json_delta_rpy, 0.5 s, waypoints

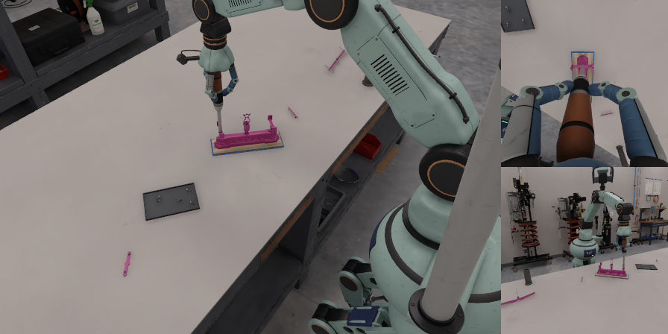R 600 -34 203, 1 1 -100, 29 -96 -1, 21, tips 0 -26 145, 13 7 142, -13 7 142. Base. Camera -12 622 836, 42 -55 -73, -80 -60 -1

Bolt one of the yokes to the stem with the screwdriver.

{"arm": {"position": {"x": 0.1, "y": 0.5, "z": 5.6}, "rotation": {"roll": -0.1, "pitch": 0.1, "yaw": 0.0}, "grip": 0.05, "thumb": {"thumb_x": 0.0, "thumb_y": 29.8, "thumb_z": -16.9}, "index": {"index_x": -23.2, "index_y": -17.3, "index_z": -19.6}, "middle": {"middle_x": 19.8, "middle_y": -18.7, "middle_z": -16.3}}}
